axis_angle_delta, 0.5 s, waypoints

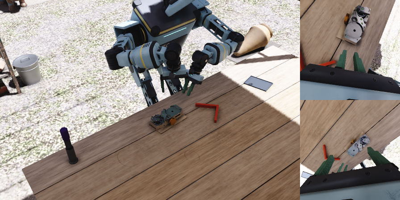R 556 -302 267, 0 0 -100, -51 -86 0, 104. L 450 -146 104, 5 -53 -84, -96 -25 10, 22. Base. Camera 1669 -1110 1288, -68 40 -62, 56 82 -8

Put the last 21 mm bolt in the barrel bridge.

right position: 0.0 0.0 0.0; rotation: -0.97 0.25 0.03 0.1
left position: 1.9 9.1 -0.8; rotation: -0.03 0.75 0.66 28.0; gripper: 2.6
